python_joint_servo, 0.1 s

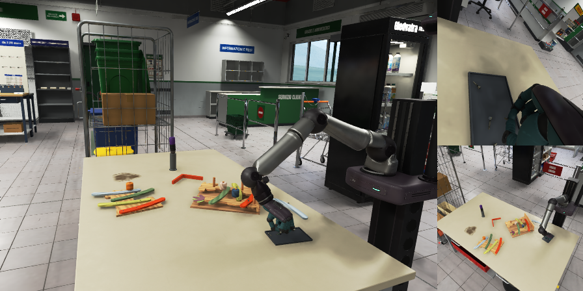R joints 9 70 18 55 9 83 -137, 584 67 22, -2 0 -100, -71 70 1, 0, tips 18 41 105, 19 54 107, 6 45 63, -10 43 56, -22 42 51. Torso joints 643. Base. Camera 1181 916 573, -37 -90 -22, -93 37 3
arm.servo_j([0.150, 1.225, 0.317, 0.962, 0.154, 1.454, -2.386])
arm.gripper.move(0.000)
arm.move_thumb(0.018, 0.041, 0.105)
arm.move_index(0.019, 0.054, 0.107)
arm.move_middle(0.006, 0.045, 0.063)
arm.move_ring(-0.010, 0.043, 0.056)
arm.move_little(-0.022, 0.042, 0.051)
torso.move(0.643)
base.move(0.000, 0.000, 0.000)

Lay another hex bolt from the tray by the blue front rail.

arm.servo_j([0.126, 1.151, 0.280, 1.051, 0.113, 1.384, -2.348])
arm.move_thumb(0.018, 0.043, 0.104)
arm.move_index(0.019, 0.052, 0.106)
arm.move_middle(0.007, 0.045, 0.064)
arm.move_ring(-0.010, 0.042, 0.057)
